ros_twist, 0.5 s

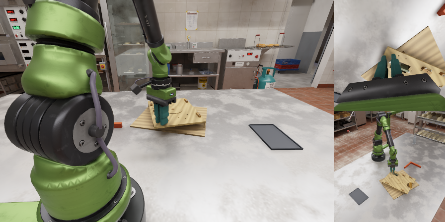R 311 -116 50, 0 0 -100, 72 70 0, 14. Camera -174 -122 314, 90 -2 -43, -3 -100 -1

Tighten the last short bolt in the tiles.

twist: {linear: {x: -0.003, y: -0.004, z: 0.000}, angular: {x: 0.00, y: 0.00, z: 0.70}}
gripper: {position: 0.014}
